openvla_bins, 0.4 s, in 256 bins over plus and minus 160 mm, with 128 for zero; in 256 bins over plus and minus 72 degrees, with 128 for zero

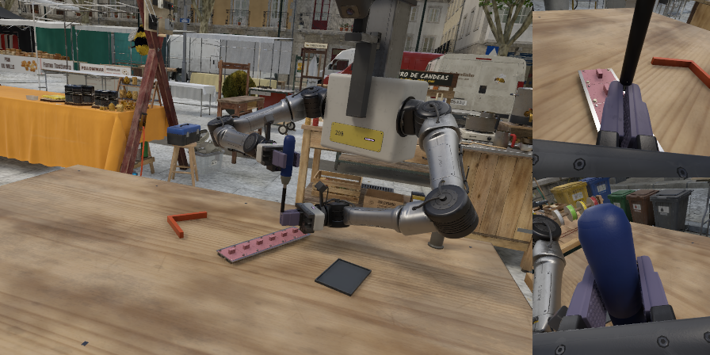R 62 -47 1019, 50 27 -83, -87 7 -50, 31. L 54 117 1078, -94 2 -34, -33 -29 90, 3. Base. Camera 501, 9 -96 -28

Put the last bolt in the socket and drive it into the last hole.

128 129 127 128 128 128 0 128 128 128 128 128 128 15 128 128 128
